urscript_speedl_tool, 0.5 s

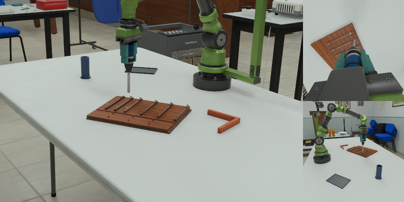R -81 419 1666, 0 100 0, 60 0 80, 38. Camera 598, 1 33 94, 100 -2 0

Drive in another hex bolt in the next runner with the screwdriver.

speedl(in_tool([-0.018, -0.001, 0.014, 0.00, 0.00, 0.00]), a=5)
rq_move(255)
